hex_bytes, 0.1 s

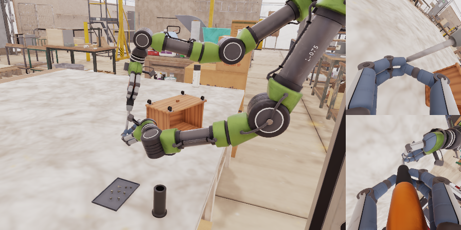R -159 290 962, -10 86 -50, 34 -44 -83, 19, tips 0 -19 144, 12 18 145, -12 15 146. L -164 420 894, -67 41 62, 42 -49 77, 0, tips 0 3 129, 12 -4 131, -12 -4 131. Base. Camera 565, 1 35 94, 100 -4 0

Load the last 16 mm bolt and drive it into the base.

800800800800800800F838008008008008008008008008007F97F07FE800800800FFF800800800800800800800800800800800800
